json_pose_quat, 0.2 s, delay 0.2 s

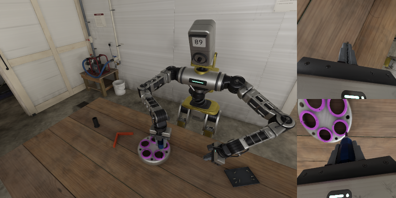R 526 -52 173, 0 0 -100, -25 97 0, 33. L 408 182 71, -2 -55 -84, -95 -25 19, 2. Base. Camera 1021 246 854, -68 -50 -54, -55 83 -7
{"right": {"position": [0.526, -0.052, 0.173], "rotation": [0.001, 0.125, -0.992, -0.001], "gripper": 0.033}, "left": {"position": [0.408, 0.182, 0.071], "rotation": [0.238, 0.776, -0.562, 0.160], "gripper": 0.002}, "base": [0.000, 0.000, 0.000]}

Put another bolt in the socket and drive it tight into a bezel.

{"right": {"position": [0.526, -0.051, 0.168], "rotation": [-0.001, 0.125, -0.992, 0.000], "gripper": 0.023}, "left": {"position": [0.436, 0.086, 0.080], "rotation": [0.329, 0.686, -0.592, 0.266], "gripper": 0.000}}
